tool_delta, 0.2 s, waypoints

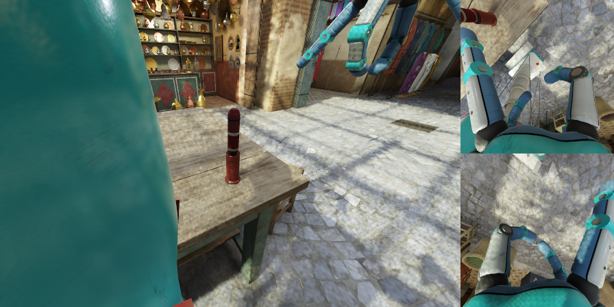R 398 36 -253, 0 100 -1, 95 0 31, 8, tips 0 -11 111, 96 0 109, 0 11 111, -96 0 108. L 173 17 219, 0 100 0, 84 0 55, 32, tips 0 23 111, 96 0 109, 0 -23 111, -96 0 109. Base. Head 60 32. Camera 315, 0 52 85, 100 0 0

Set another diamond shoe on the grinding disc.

R505507500500500497499i501500500m500500500r500500500 L505496501500500497500t500499500i501500499m500500500r499500499 B502503459
